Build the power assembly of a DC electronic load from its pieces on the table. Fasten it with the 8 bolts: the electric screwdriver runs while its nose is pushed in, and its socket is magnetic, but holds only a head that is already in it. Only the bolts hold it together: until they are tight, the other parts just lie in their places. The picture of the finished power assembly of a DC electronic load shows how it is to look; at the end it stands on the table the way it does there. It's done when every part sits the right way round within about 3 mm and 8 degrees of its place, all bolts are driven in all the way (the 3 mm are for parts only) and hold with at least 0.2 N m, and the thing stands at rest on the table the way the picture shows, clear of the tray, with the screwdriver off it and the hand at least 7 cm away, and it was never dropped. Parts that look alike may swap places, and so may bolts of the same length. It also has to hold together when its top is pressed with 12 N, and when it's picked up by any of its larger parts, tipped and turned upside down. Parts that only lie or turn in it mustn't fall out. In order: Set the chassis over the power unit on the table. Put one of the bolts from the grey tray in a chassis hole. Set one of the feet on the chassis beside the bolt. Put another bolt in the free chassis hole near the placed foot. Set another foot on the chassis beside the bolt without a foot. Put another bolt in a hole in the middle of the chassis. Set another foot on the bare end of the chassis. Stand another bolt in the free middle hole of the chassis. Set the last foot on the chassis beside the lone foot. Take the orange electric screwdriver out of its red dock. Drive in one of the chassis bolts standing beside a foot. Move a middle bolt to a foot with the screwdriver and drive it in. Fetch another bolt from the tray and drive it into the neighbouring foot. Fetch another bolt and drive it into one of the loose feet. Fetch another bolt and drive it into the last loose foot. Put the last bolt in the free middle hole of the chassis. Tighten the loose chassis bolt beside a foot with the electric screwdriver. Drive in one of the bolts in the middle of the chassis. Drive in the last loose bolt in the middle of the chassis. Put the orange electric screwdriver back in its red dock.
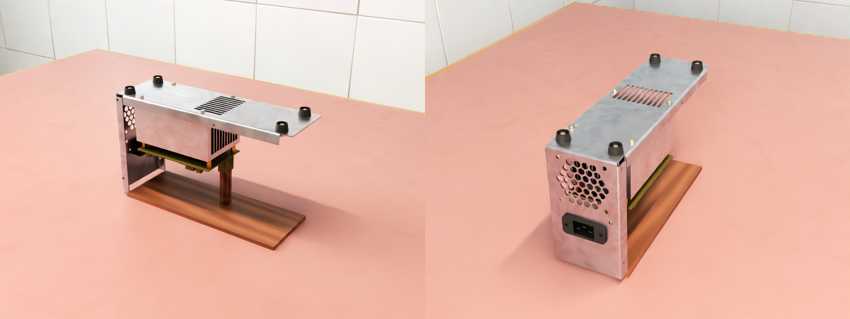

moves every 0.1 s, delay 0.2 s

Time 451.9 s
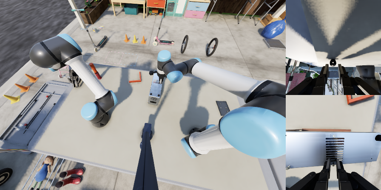C560 R540664377511599511519487597014 L326703391507557418600500509024

hold
hold
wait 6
L500500500500500500475
hold
hold
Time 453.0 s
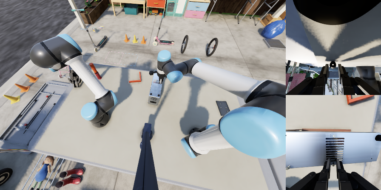C560 R540664377511599511519487597014 L326704391508557418600500509024

hold
L500499500
L500498500502500500500
L499497499505500500500
L499497499508500501500
L499497499512500501500
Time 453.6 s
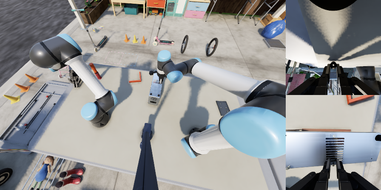C560 R540664377511599511519487597014 L326704391508560420600499509015

L500498499515500501500
L500498498517500502500
L501498498519500502500
L500498498520500502500
L500499499519500502500
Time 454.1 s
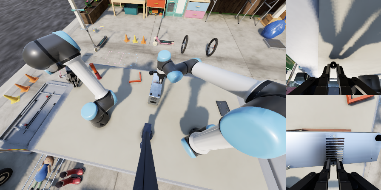C560 R540664377511599511520487597014 L326703390506577436600500509015

L500500499519500502500
L500501498520500501500
L500502498520500501500
L500503498519500502500
L500503498517500502500
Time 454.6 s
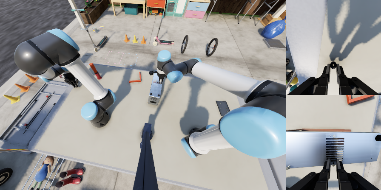C560 R540664377511599511520487597014 L326703389504595468600499509015

L500501499515500501500
L501501499512500501500
L501501499509500501500
L500502499506500501500
L500504500504500500500
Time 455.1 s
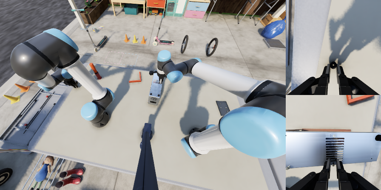C560 R540664377511599511519487597014 L326704389501600496600500509015

L501504500
hold
L500501500
hold
hold
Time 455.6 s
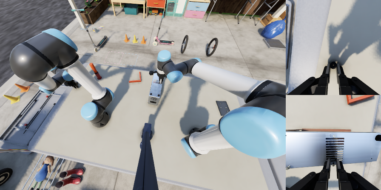C560 R540664377511599511519487597014 L327705389501600500600499509015

hold
hold
hold
hold
L500500500500500500515
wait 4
